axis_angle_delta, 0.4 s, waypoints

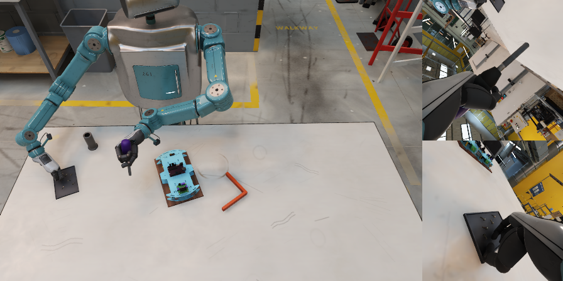R 485 -452 1, 15 -3 -99, 64 77 8, 3, tips 18 34 106, 18 60 107, 6 44 66. L 605 -65 267, 99 16 0, -16 99 0, 0, tips 36 -64 103, 20 -36 72, 5 -35 71. Base. Camera 1229 234 1148, -64 0 -77, 1 100 -1

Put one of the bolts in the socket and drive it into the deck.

right position: 0.0 0.0 0.2; rotation: 0.72 0.69 -0.04 0.6; gripper: 0.4; thumb: 0.0 -0.1 0.0; index: 0.0 0.1 0.0; middle: 0.0 0.0 0.5
left position: 0.0 0.0 0.0; rotation: 0.50 0.86 -0.13 0.2; thumb: -0.2 -1.1 -0.7; index: 0.2 -1.0 -1.8; middle: 0.1 -0.6 -2.0
base: 0.0 0.0 0.0
